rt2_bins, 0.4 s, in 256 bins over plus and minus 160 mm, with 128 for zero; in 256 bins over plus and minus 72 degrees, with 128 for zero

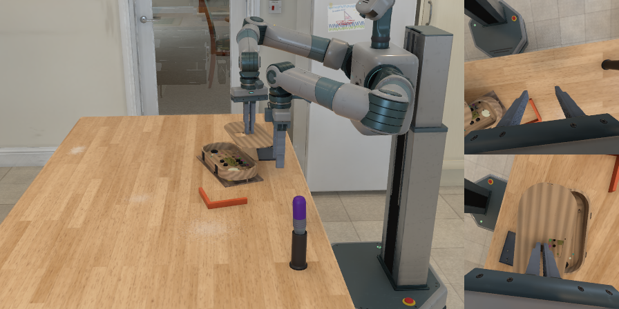R 516 -17 894, 0 1 -100, 98 21 0, 7. L 454 395 941, 1 0 -100, 0 100 0, 70. Base. Camera 646 1947 1562, -3 -93 -36, -100 4 -1

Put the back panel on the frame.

0 124 134 101 128 128 134 244 128 128 128 128 128 128 115 128 128 128
